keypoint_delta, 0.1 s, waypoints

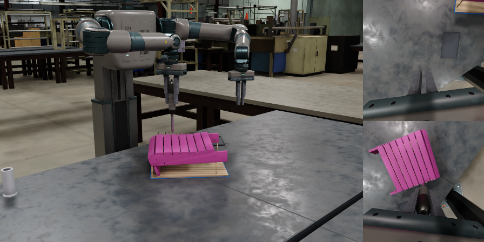R -46 329 1668, 0 100 0, -90 0 43, 30. L 305 402 1975, 0 100 0, -97 0 -23, 12. Base. Camera 582, 0 24 97, 100 1 0

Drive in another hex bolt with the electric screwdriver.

R500503500474500513527500488 L499500500502500500502500500 B500500500
